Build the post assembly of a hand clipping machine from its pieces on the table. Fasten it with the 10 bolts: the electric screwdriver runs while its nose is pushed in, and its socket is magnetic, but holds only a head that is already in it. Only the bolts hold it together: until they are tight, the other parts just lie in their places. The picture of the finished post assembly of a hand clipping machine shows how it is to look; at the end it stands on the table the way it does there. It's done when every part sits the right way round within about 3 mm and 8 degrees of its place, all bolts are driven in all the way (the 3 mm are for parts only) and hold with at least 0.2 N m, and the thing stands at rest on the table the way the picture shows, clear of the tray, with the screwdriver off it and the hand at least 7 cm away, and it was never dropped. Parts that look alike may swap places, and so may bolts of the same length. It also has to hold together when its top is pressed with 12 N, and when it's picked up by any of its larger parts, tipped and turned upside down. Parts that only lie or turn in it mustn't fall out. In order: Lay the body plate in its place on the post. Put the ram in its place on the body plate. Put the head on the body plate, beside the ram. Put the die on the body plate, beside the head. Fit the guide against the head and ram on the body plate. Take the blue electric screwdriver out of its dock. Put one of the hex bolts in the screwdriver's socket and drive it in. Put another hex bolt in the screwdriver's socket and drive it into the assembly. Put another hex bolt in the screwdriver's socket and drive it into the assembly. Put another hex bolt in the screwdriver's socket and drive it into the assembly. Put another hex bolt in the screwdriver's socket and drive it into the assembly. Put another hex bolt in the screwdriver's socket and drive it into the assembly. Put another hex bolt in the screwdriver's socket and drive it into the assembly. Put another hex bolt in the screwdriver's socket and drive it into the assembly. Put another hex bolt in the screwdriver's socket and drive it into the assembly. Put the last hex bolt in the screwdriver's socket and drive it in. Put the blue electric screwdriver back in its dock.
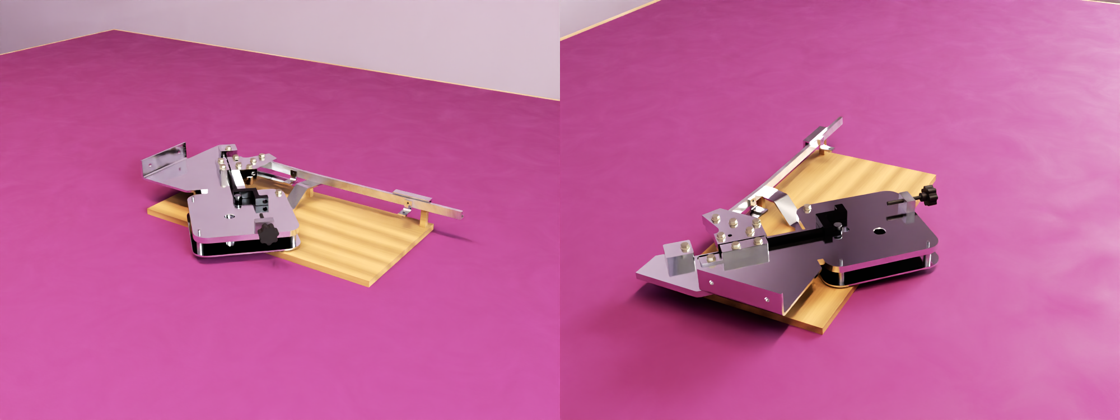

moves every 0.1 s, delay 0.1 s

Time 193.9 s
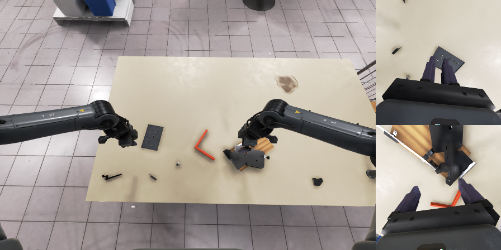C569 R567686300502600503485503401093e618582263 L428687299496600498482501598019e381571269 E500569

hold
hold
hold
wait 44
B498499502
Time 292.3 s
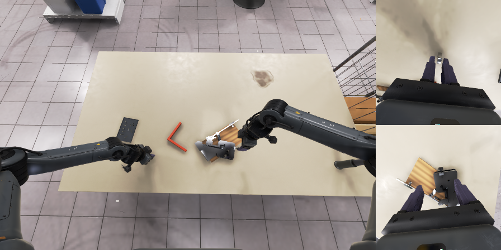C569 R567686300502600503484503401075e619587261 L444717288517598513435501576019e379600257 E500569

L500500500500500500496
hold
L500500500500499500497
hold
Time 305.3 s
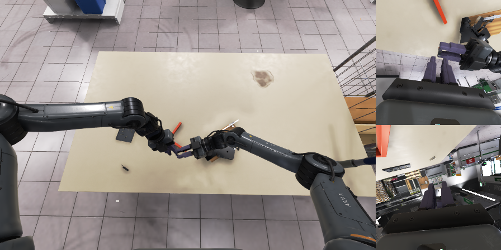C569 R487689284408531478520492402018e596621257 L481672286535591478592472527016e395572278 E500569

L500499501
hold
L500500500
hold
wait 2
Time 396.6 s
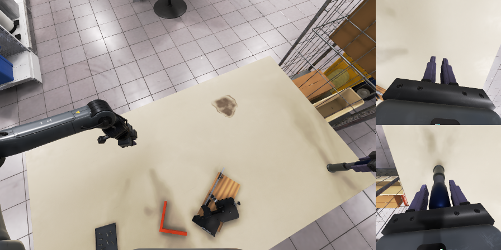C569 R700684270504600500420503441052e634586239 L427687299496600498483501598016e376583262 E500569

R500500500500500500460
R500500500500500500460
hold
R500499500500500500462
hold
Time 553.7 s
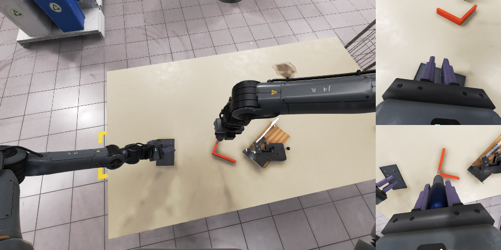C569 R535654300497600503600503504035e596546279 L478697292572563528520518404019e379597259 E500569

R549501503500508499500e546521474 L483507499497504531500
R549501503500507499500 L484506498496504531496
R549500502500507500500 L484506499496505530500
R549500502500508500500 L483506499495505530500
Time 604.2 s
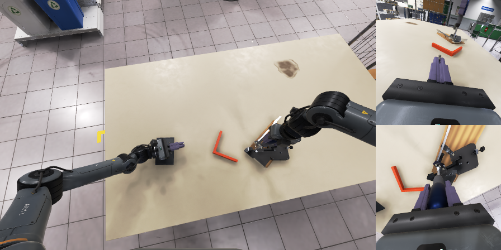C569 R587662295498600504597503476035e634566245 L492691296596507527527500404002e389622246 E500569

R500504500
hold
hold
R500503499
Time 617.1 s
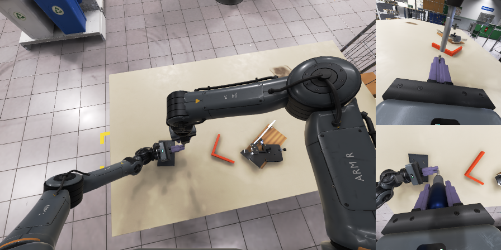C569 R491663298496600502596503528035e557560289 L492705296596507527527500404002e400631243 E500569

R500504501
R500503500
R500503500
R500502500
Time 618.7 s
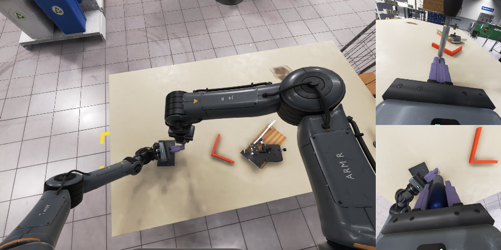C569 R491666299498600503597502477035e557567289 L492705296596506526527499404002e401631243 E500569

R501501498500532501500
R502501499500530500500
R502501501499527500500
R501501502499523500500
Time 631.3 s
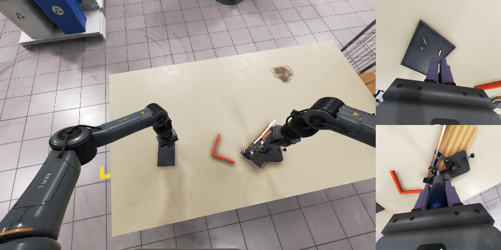C569 R594673298498600503597503476035e633565247 L474712300506599485590501544009e416608274 E500569

R500499501
hold
hold
hold
hold
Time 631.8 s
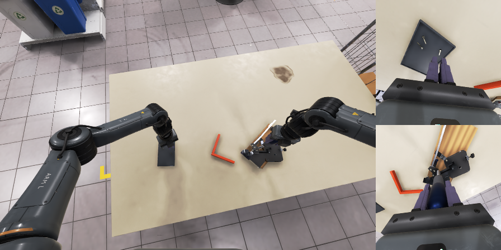C569 R594673298498600503597503476035e633565247 L474712300506599485590501544009e416608274 E500569

R500499500501500500500
hold
hold
R500500501
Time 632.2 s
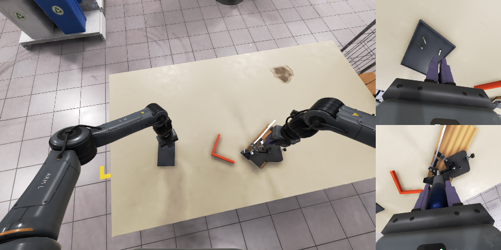C569 R594673298498600504597503476035e633565247 L474712300506599485590501544009e416608274 E500569

R500501501
R500502501
R500502501
R500501500
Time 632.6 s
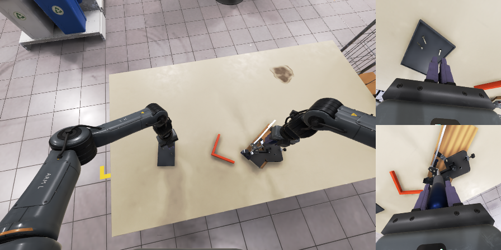C569 R594674298498600504597503476035e633566247 L474712300506599485590501544009e416608274 E500569

R500500500
hold
hold
hold
R501500501e502511495
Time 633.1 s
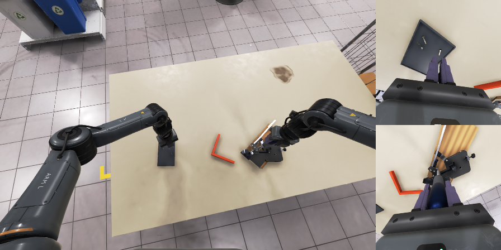C569 R594674298498600504597503476035e633566247 L474712300506599485590501544009e416608274 E500569

R501502501
L500501500
R500502500 L500506500
R500503500 L500512499500501500500
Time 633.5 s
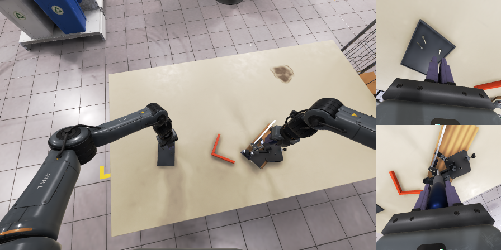C569 R594674298498600503597503476035e633568246 L474711300506599485590501544009e416608274 E500569

R500503500 L501514498
R500503500 L501514499
R500504500 L500510500
L499505501
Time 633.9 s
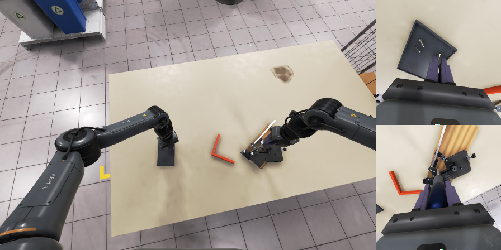C569 R594674298498600503597503476035e633568246 L474718300506599485590501544009e419611273 E500569

hold
R500503501 L499502501
L499502501500500500497
R500504500
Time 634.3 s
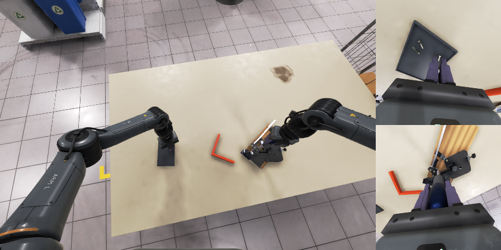C569 R594674298498600503597503476035e633568247 L475718300506599484590501543009e419611273 E500569

hold
hold
hold
L499502500500499500497
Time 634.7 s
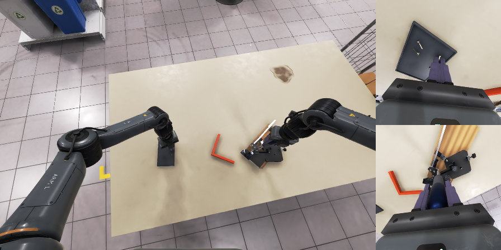C569 R594675298498600503597503476035e633568246 L475718300506599484590501543003e419611273 E500569

hold
R500504500
L499502499501500501507
hold
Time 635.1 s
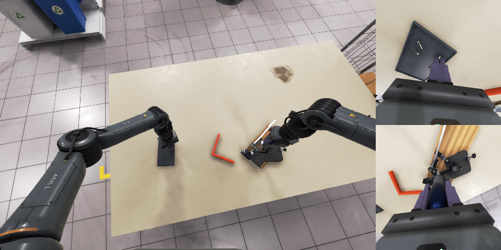C569 R594675298498600503597503476035e633568246 L475718300507599484590501544001e419611273 E500569

hold
R500504500
hold
hold
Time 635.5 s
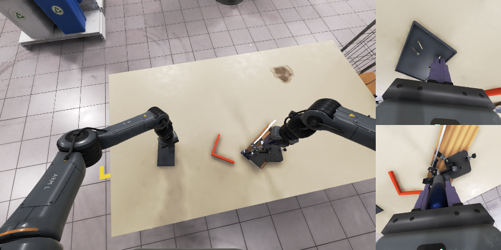C569 R594675298498600503597503476035e633568246 L475718300506599485590501544002e419611273 E500569

hold
R500504500
hold
hold
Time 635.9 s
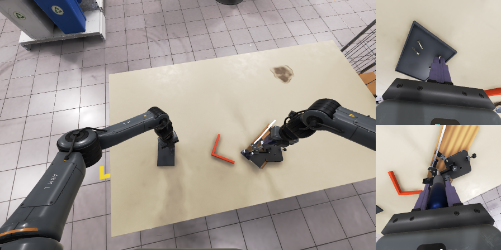C569 R594675298498600503597503476035e633569247 L475718300506599485590501544002e419611273 E500569

hold
hold
hold
hold
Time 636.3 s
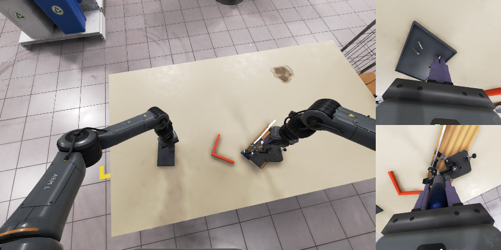C569 R594675298498600503597503476035e633569247 L475718300506599485590501544002e419611273 E500569

L498499499
L498494500
R500504500 L497491500503500502500
L493494500510500505500
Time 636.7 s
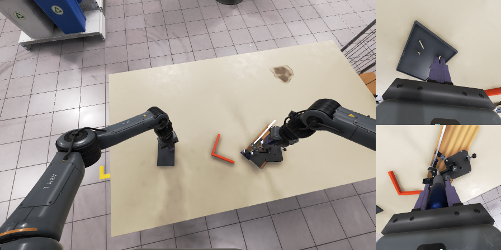C569 R594675298498600503597503476035e633569247 L474717300506599485590501544002e418611273 E500569

L491501498513500506500
R500504500 L494508498509500504500
L497510499505500502500
L498508501
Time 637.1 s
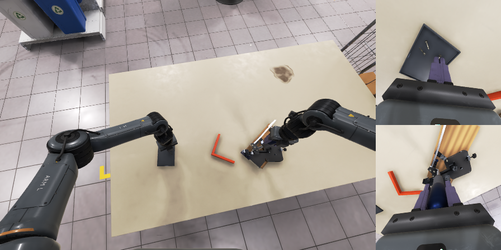C569 R594676298498600503597503476035e633569247 L472717299499600499590501544002e413611272 E500569

L498505500
R500504500 L498505500
hold
L499503499
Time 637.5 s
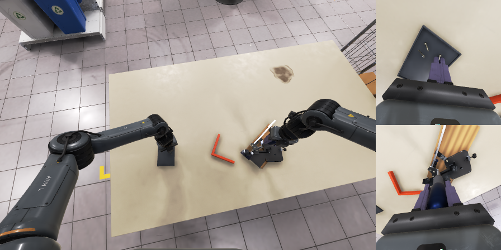C569 R594676298498600503597503476035e633569247 L471718300499600502590501544002e413611272 E500569

L499498500
L499487501
L500477501501504497500
R500504501 L503476500503513490500
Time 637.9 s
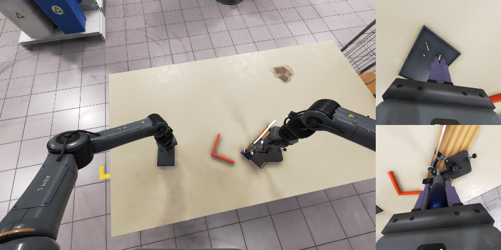C569 R594676298498600503597503476035e633569247 L471716300498600502590501544002e412610272 E500569

L506482498506520484500e465485491
L508490498509524481500
L510496499512526479500
L510499498515526479500
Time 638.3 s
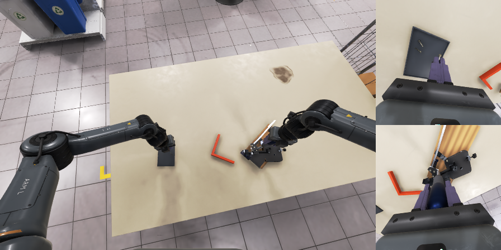C569 R594677298498600503597503476035e632569247 L474709299520598508596479518002e399606269 E500569

L509498498518525479500
R500504500 L509497499520524480500
L508496499522523481500
L509496500524522481500
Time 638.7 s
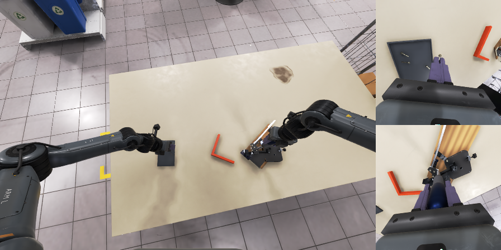C569 R594677298498600503597503476035e632569247 L479707298552584517584453474002e387606260 E500569

L508497499525520482500
L507496499527518483500
L506496498528516483500
L506496498529514483500
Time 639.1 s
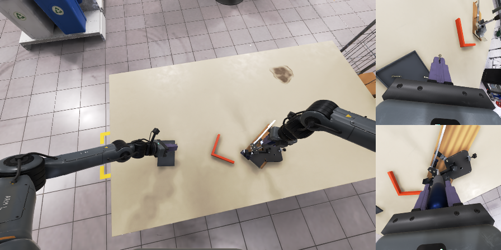C569 R594677298498600503597503476035e632569247 L482705297578558523556452433002e384610254 E500569

L506495497530511484500
L505495498532509484500
L507497499530507485500
L514501501524504488500
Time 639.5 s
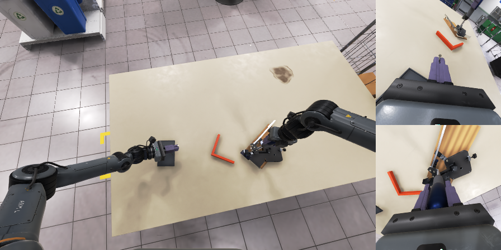C569 R594677298498600503597503476035e632569247 L484703295593525527532478408002e388619248 E500569

L519505503517502492500
L516508504508501496500
L510508503502500499500
L504504502
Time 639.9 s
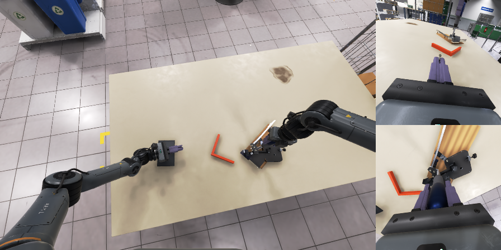C569 R594677298498600503597503476035e632569247 L490705295596506526526500404002e401630245 E500569

hold
hold
hold
hold
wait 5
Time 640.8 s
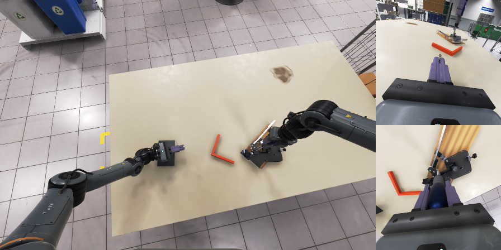C569 R594677298498600503597503476035e632569247 L492706296596506527527500404002e402631245 E500569

R500501500
R500496501
R500489501
R500481500
R494474500501499500500
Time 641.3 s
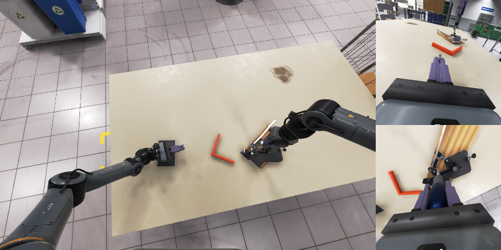C569 R594675298498600504597503476035e633569246 L492706295596506527527500404002e402631245 E500569

R482474500500497500500
R469478500499495500500
R458485501499494500500
R454491502500493500500
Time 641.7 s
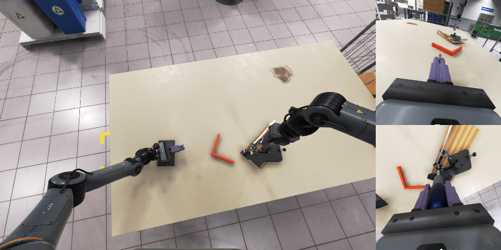C569 R587665298498600504598503480035e633565247 L492706295596506527527500404002e402631245 E500569

R453494502500493500500
R452495501500493500500
R451496500500493500500e471498532
R450496499500493501500 Le499500502
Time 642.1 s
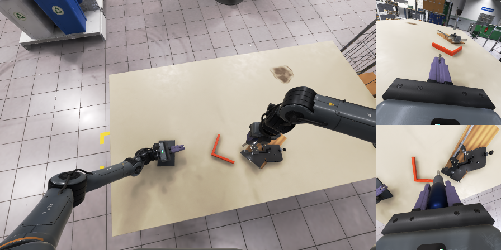C569 R566662298498600504599503490035e623565260 L492706295596506527527500404002e402631245 E500569

R451496498500493501500e467499529
R452496497500492500500 Le497501502
R451495500500492500500e461498528
R450496499499493500500
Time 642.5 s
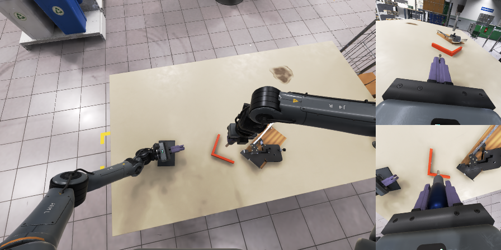C569 R544660297497600504600503501035e609565273 L492706295596506527527500404002e403631245 E500569

R448494500500493501500e453487525
R450495500500493500500 Le498501500
R452494500501493500500e454492517
R453496498500493500500 Le493502503
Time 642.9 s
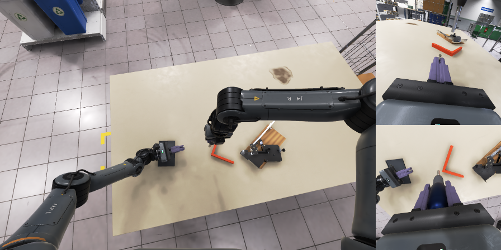C569 R521660297497600503599503512035e589564284 L492707296596506527527500404002e404632244 E500569

R453495502500493501500
R454499502500493500500e456501507
R454499501500493500500e454496505 Le500499500
R465504499500495500500e463493502
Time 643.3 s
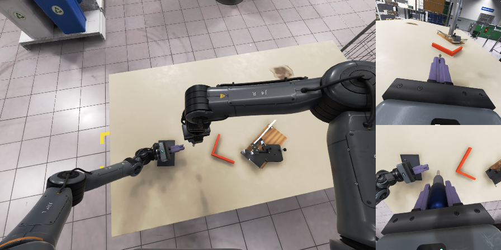C569 R500656297496600502597503523035e569560289 L492704296596506527527500404002e401630245 E500569

R483509500e479494501 Le505498499
R498511500
R501504500
hold
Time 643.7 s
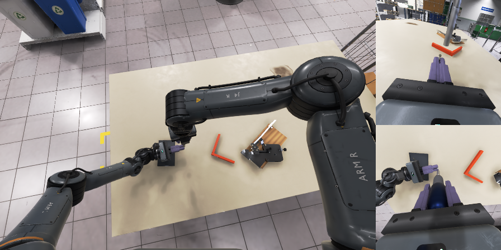C569 R491660296496600502596503527035e558560289 L492705296596506527527500404002e402631245 E500569

hold
hold
hold
hold
hold
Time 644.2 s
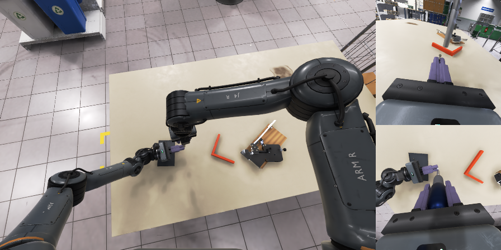C569 R491661296496600502596503527035e558561289 L492706296596506527527500404002e402631245 E500569

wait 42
R499501502
R498504504
R497506504
R497507502
R498506501
